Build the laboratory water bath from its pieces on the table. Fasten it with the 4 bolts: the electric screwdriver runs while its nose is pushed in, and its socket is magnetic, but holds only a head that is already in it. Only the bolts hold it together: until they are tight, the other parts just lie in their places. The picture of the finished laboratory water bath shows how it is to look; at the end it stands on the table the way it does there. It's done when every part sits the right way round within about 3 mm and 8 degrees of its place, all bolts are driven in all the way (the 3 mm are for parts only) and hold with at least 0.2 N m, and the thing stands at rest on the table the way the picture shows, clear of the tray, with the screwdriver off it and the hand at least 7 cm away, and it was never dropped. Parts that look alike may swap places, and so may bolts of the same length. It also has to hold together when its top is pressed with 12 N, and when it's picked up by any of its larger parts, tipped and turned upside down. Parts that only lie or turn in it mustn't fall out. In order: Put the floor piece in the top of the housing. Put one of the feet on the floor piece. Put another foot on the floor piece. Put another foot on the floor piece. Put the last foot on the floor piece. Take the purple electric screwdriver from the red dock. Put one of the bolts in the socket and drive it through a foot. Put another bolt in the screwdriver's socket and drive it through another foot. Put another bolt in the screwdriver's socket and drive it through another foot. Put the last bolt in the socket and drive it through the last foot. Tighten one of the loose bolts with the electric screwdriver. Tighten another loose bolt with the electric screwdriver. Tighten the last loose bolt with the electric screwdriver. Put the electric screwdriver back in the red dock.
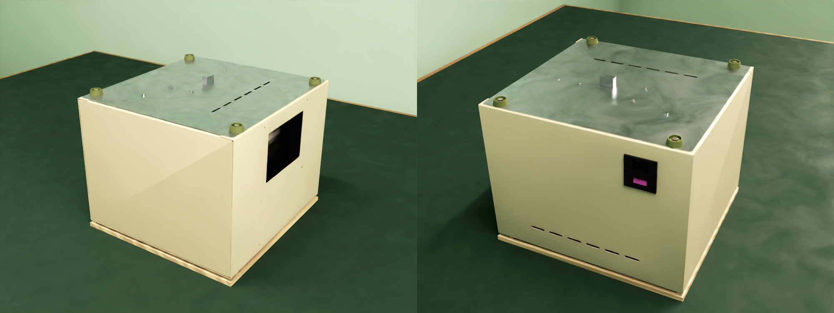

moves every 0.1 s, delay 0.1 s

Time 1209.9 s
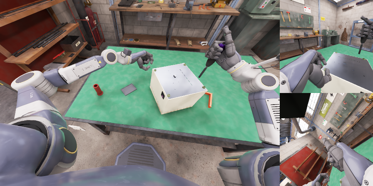C554 R566549345403487523525482595000t565595580i522534563m506531558r489527552l472540570e617596239 L516589362569570485452531418006t518468606i518438608m506457574r490460566l479461559e401568306

R454497516500485500500 L485525516500497508500
R454500515500486500500 L489519511500497505500
R454501514500486499500 L492514507500498504500
R453502514500486499500 L495507504
R453503514500486500500
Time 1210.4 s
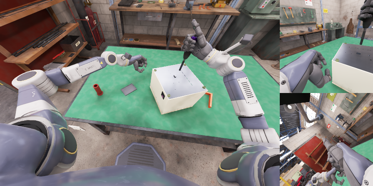C554 R542548354401487494497482598000t565595580i522534563m506531558r489527552l472540570e611595263 L508602370560579489453524415006t518468606i518438608m506457574r490460566l479461559e402567307

R454504513500486500500e470500540
R456506512500487499500 L500499498
R461508511500488499500
R469510508500490500500
R481511505500494500500
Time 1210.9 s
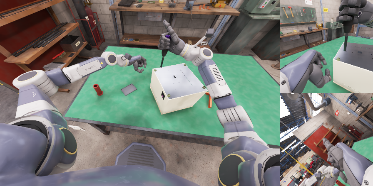C555 R518552361406487469471482594000t565595580i522534563m506531558r489527552l472540570e596594284 L508603370560579489453524415006t518468606i518438608m506457574r490460566l479461559e402568307

R491511502500497499500
R498507499
hold
hold
R500499499
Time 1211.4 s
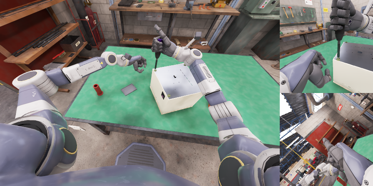C555 R512557363408487463465482592000t565595580i522534563m506531558r489527552l472540570e591594287 L508603370560579489453524415006t518468606i518438608m506457574r490460566l479461559e402568307

R500499499501500500500
hold
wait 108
R501499498
hold
R501500498
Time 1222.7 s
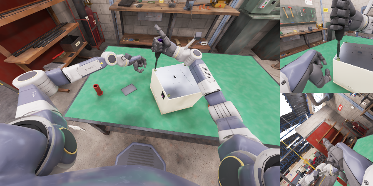C554 R512557363408487463465482592000t565595580i522534563m506531558r489527552l472540570e591595287 L508603370560579489453524415006t518468606i518438608m506457574r490460566l479461559e402568307

R501501498
R501501498
R501501498
R500501498
R500501498
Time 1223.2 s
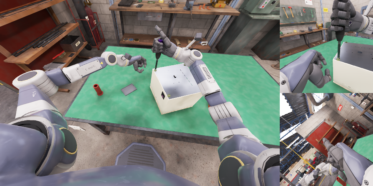C554 R513558362408487463465482592000t565595580i522534563m506531558r489527552l472540570e591595287 L508603370560579489453524415006t518468606i518438608m506457574r490460566l479461559e402568307

R500502499
R500502499
R499501498
R499501498
R500502498
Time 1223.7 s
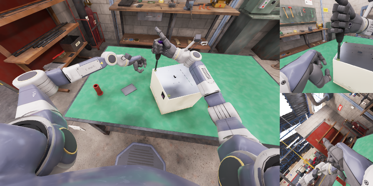C554 R513559362408487463465482592000t565595580i522534563m506531558r489527552l472540570e591596286 L508603370560579489453524415006t518468606i518438608m506457574r490460566l479461559e402568307

R500502498
R500502499
R500503500
R500504499
hold
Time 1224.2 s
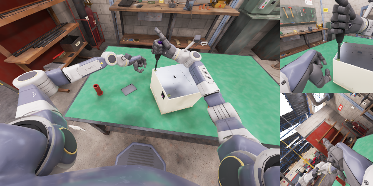C554 R513560362408487462465481592000t565595580i522534563m506531558r489527552l472540570e591596287 L508603371560579489453524415006t518468606i518438608m506457574r490460566l479461559e402568307

R500503500
R500503500
hold
R500502499
R500503499
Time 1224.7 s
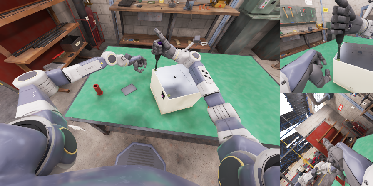C554 R513560362408488462465481592000t565595580i522534563m506531558r489527552l472540570e591596287 L508603371560579489453524415006t518468606i518438608m506457574r490460566l479461559e402568307

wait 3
R500503499
R500504499
hold
R500503500
hold
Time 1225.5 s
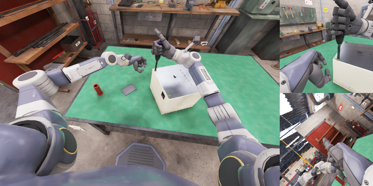C554 R513561362408488462465481592000t565595580i522534563m506531558r489527552l472540570e591597287 L508603371560579489453524415006t518468606i518438608m506457574r490460566l479461559e402568307

R500503500
R500504500
hold
hold
R501504500
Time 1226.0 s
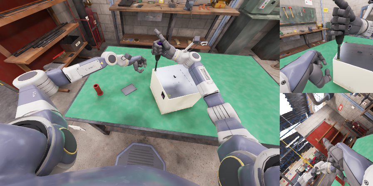C554 R513561362408488462465481592000t565595580i522534563m506531558r489527552l472540570e590597287 L508603371560579489453524415006t518468606i518438608m506457574r490460566l479461559e402568307

hold
R500504500
R500504500
hold
hold
